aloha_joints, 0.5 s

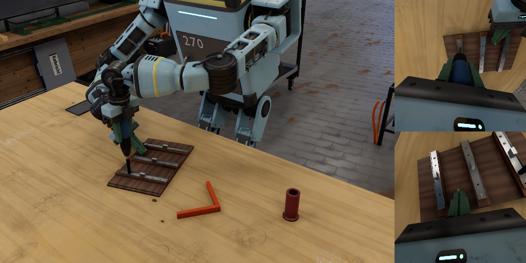R joints 53 32 -61 89 -91 63 -71, 405 -57 25, -18 69 -70, 96 26 1, 2. L joints 96 8 -86 72 78 -89 -27, 528 4 166, 0 0 -100, -100 0 0, 35. Torso joints 473. Base. Camera 1262 930 836, -66 -56 -50, -63 77 -3
[1.668, 0.135, -1.493, 1.253, 1.355, -1.547, -0.463, 0.32, 0.930, 0.566, -1.058, 1.561, -1.588, 1.106, -1.237, 0.02, 0.473, 0.000, 0.000, 0.000]

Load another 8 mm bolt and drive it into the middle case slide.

[1.682, 0.134, -1.480, 1.255, 1.368, -1.569, -0.463, 0.00, 0.930, 0.563, -1.063, 1.554, -1.599, 1.103, -1.234, 0.00, 0.472, 0.000, 0.000, 0.000]
